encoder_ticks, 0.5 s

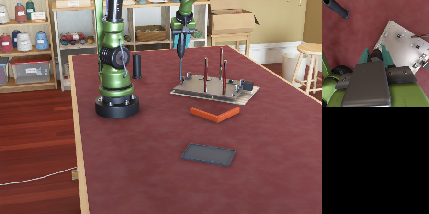R joints -29 0 -12 119 -135 -67 112, 298 177 199, -1 39 -92, 100 -1 -1, 37. Camera -162 -1522 617, 20 91 -37, 98 -22 -1
1719,2050,1913,3400,512,1285,3326,37

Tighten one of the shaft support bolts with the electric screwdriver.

1720,2061,1914,3409,514,1306,3309,20
